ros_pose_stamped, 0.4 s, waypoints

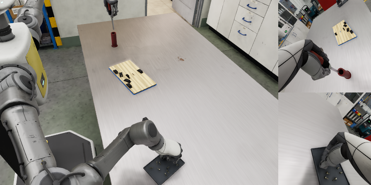R 583 -454 5, 1 4 -100, 94 -34 -1, 0, tips 19 44 122, 20 56 123, 7 48 69, -11 45 62. L 571 551 246, 5 5 -100, -50 86 2, 20, tips 15 -30 133, 26 -66 135, 7 -66 134, -11 -46 60. Base. Camera 327 -848 794, 22 70 -67, 95 -30 0
right_pose: {position: {x: 0.5834, y: -0.4538, z: 0.0054}, orientation: {x: -0.819, y: -0.573, z: -0.013, w: 0.013}}
right_gripper: {position: 0.0000}
right_thumb: {thumb_x: 0.0186, thumb_y: 0.0438, thumb_z: 0.1217}
right_index: {index_x: 0.0198, index_y: 0.0557, index_z: 0.1226}
right_middle: {middle_x: 0.0066, middle_y: 0.0476, middle_z: 0.0695}
right_ring: {ring_x: -0.0106, ring_y: 0.0453, ring_z: 0.0621}
left_pose: {position: {x: 0.5714, y: 0.5505, z: 0.2460}, orientation: {x: -0.261, y: 0.965, z: 0.018, w: 0.031}}
left_gripper: {position: 0.0196}
left_thumb: {thumb_x: 0.0152, thumb_y: -0.0300, thumb_z: 0.1334}
left_index: {index_x: 0.0258, index_y: -0.0655, index_z: 0.1353}
left_middle: {middle_x: 0.0066, middle_y: -0.0661, middle_z: 0.1341}
left_ring: {ring_x: -0.0112, ring_y: -0.0462, ring_z: 0.0601}
base: {forward: 0.0000, left: 0.0000, turn_left: 0.000}

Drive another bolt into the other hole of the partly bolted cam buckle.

right_pose: {position: {x: 0.5871, y: -0.4439, z: 0.0307}, orientation: {x: -0.782, y: -0.623, z: -0.011, w: 0.014}}
right_gripper: {position: 0.0004}
right_thumb: {thumb_x: 0.0176, thumb_y: 0.0479, thumb_z: 0.1198}
right_index: {index_x: 0.0199, index_y: 0.0526, index_z: 0.1213}
right_middle: {middle_x: 0.0064, middle_y: 0.0476, middle_z: 0.0694}
right_ring: {ring_x: -0.0105, ring_y: 0.0446, ring_z: 0.0627}
left_pose: {position: {x: 0.5718, y: 0.5477, z: 0.2471}, orientation: {x: -0.261, y: 0.965, z: 0.019, w: 0.031}}
left_gripper: {position: 0.0044}
left_thumb: {thumb_x: 0.0092, thumb_y: -0.0580, thumb_z: 0.1234}
left_index: {index_x: 0.0225, index_y: -0.0484, index_z: 0.1284}
left_middle: {middle_x: 0.0063, middle_y: -0.0564, middle_z: 0.1295}
left_ring: {ring_x: -0.0112, ring_y: -0.0454, ring_z: 0.0607}
